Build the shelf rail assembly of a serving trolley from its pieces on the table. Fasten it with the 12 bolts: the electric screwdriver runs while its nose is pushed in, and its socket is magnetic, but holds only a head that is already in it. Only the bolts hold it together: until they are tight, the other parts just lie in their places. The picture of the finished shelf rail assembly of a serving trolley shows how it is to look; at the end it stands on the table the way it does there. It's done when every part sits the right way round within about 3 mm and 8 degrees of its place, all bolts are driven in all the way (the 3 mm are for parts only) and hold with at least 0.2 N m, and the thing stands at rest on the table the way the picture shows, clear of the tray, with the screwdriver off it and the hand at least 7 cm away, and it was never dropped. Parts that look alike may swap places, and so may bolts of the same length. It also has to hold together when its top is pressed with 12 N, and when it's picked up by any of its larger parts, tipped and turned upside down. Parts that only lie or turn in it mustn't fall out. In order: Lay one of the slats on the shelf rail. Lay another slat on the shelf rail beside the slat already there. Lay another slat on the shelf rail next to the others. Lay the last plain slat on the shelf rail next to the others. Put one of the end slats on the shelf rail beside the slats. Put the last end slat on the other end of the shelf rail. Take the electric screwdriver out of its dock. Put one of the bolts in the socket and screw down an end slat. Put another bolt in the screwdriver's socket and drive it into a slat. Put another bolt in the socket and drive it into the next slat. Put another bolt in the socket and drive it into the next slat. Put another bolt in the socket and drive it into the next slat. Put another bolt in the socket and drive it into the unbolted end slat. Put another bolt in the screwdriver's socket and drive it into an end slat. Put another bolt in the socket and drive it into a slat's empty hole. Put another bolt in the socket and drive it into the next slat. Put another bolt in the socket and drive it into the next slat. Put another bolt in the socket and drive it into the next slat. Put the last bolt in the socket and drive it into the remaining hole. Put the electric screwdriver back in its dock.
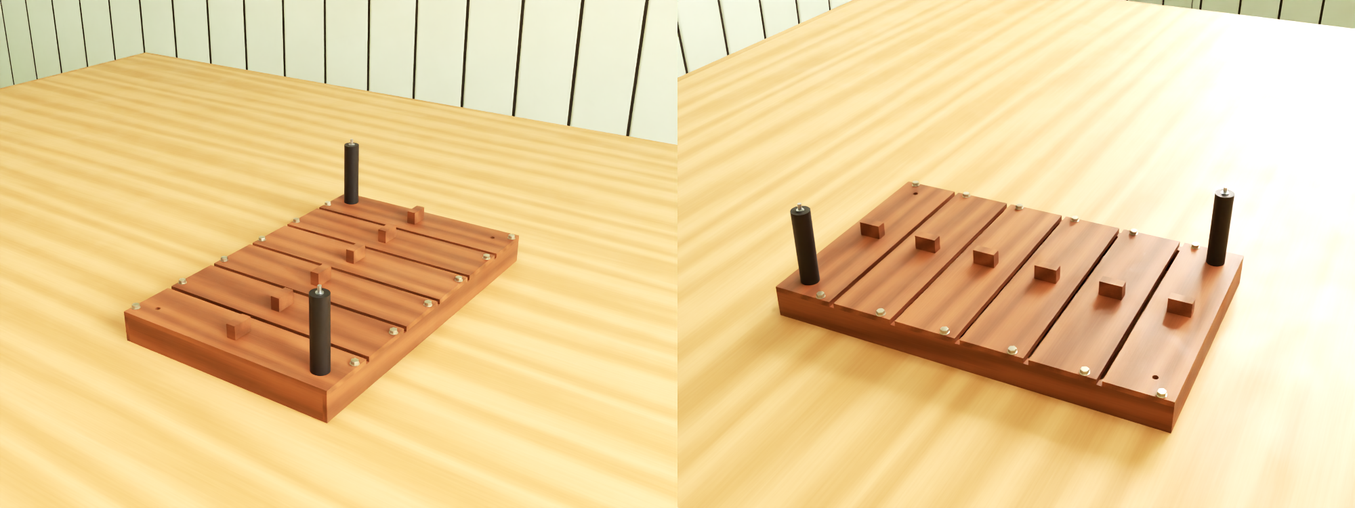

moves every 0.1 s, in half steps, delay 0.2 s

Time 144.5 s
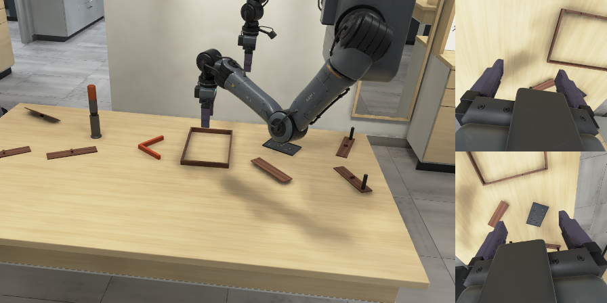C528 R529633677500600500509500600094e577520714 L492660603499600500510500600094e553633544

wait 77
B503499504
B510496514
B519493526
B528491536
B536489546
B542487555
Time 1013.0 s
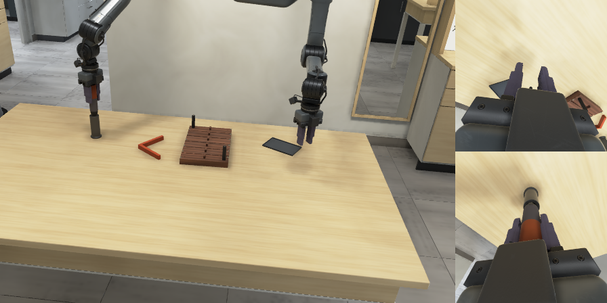C528 R370679679500600500450500413033e411566724 L584683614500600499409500458030e599625703

hold
R500502500500500500529
hold
hold
hold
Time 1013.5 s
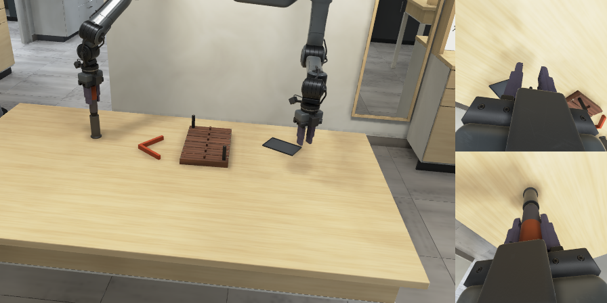C528 R369680679499600500450500413033e411567724 L584683614500600499409500458030e599625703

hold
hold
hold
R500494500
R500484500
R500470500
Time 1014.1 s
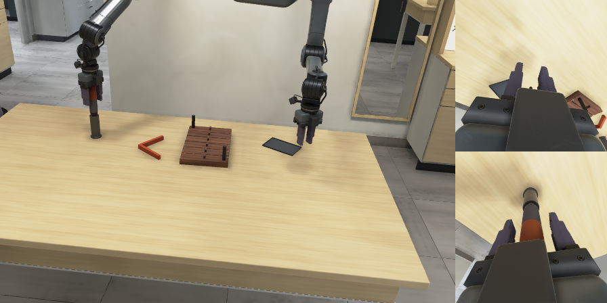C528 R370680679499600500450500413062e411567724 L584683614500600499409500458030e599625703

R500456500
R498442500
R500432498
R500436500
R502444502
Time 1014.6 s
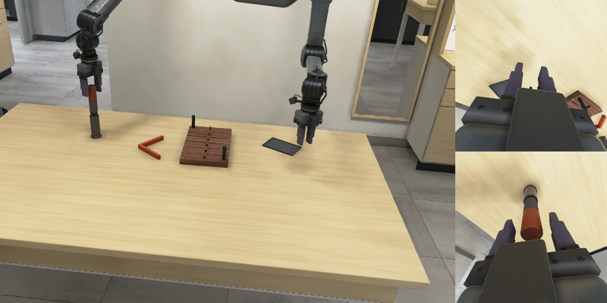C528 R369668679499600500450499413062e407560729 L584683614500600499409500458030e599625703

R502460502
R500474500e496480502
R500488500
hold
hold
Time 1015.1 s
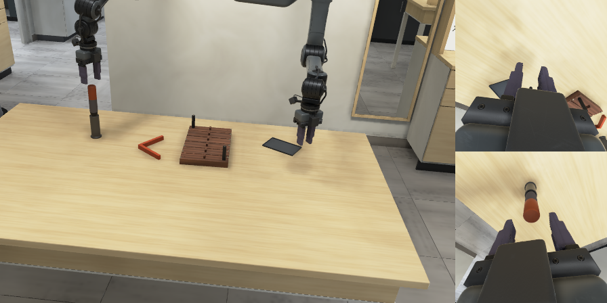C528 R369656679499600500450499413062e404551734 L584683614500600499409500458030e599625703

hold
hold
hold
hold
hold
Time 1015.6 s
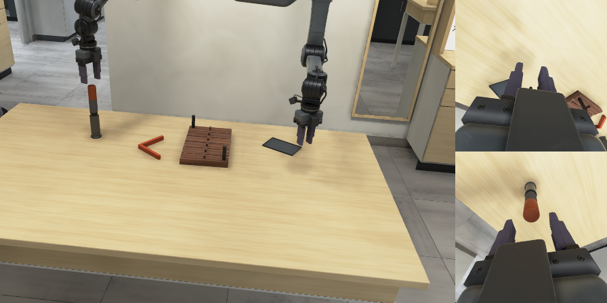C528 R370656679499600500450500413062e404551734 L584683614500600499409500458030e599625703

hold
hold
hold
hold
hold
